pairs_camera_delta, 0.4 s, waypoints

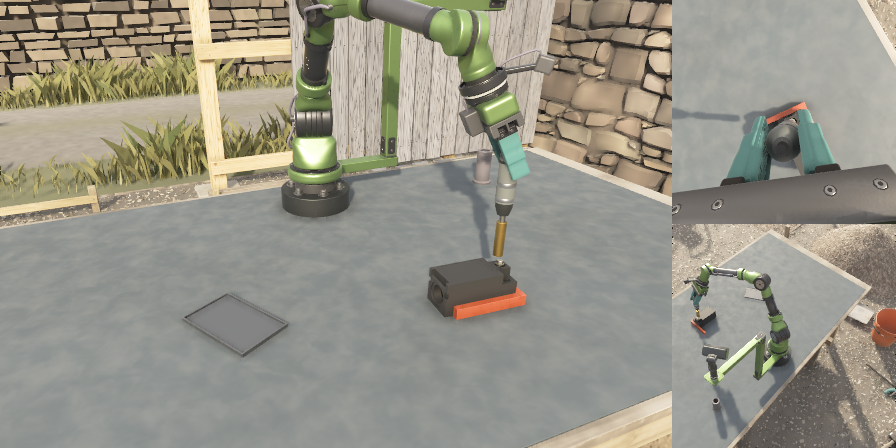R 279 -91 795, 45 81 38, 5 40 -92, 30. Camera 493, -1 -90 -43

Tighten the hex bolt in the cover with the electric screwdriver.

position x=+5 y=+3 z=+6 rotation rx=-2.4 ry=+0.5 rz=+0.2 grip=-30
